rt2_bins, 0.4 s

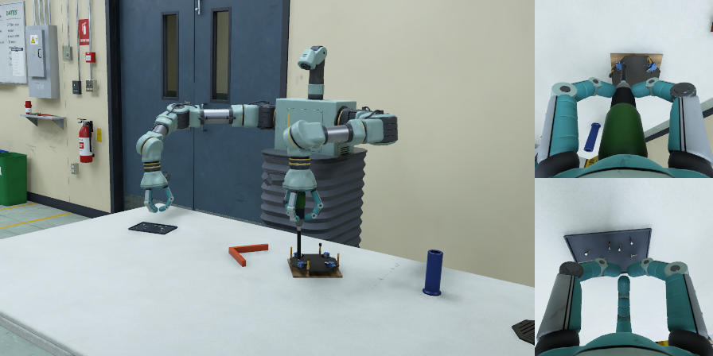R 557 -329 64, 0 16 -99, 27 95 15, 10, tips 0 -13 133, 12 7 133, -11 7 133. L 599 299 155, 2 4 -100, -34 -94 -5, 23, tips 0 20 132, 17 -10 131, -17 -10 132. Base. Camera 1810 1041 538, -80 -57 -18, -58 81 3

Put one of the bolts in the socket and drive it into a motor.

0 130 101 120 111 129 125 237 128 128 128 128 128 128 128 128 128 128 128 128 128 128 128 239 128 128 128 128 128 128 128 128 128 128 128 128
